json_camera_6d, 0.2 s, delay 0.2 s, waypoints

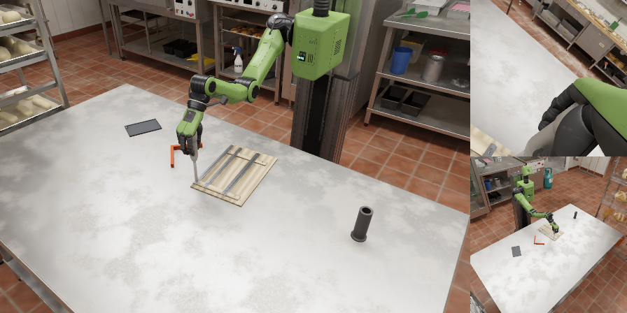R -145 -21 1190, -3 82 57, -45 50 -74, 22, tips 16 20 124, 23 57 125, 6 57 124, -11 44 57. Base. Camera 845, 0 -81 -59
{"arm": {"position": [-0.145, -0.021, 1.190], "rotation": [0.891, 0.279, -0.359, -0.454, 0.498, -0.739], "gripper": 0.022, "thumb": [0.016, 0.020, 0.124], "index": [0.023, 0.057, 0.125], "middle": [0.006, 0.057, 0.124], "ring": [-0.011, 0.044, 0.057]}, "base": [0.000, 0.000, 0.000]}

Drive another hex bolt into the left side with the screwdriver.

{"arm": {"position": [-0.146, -0.025, 1.189], "rotation": [0.889, 0.279, -0.362, -0.456, 0.499, -0.737], "gripper": 0.007, "thumb": [0.017, 0.040, 0.120], "index": [0.022, 0.049, 0.122], "middle": [0.006, 0.049, 0.121], "ring": [-0.010, 0.044, 0.055]}, "base": [0.000, 0.000, 0.000]}
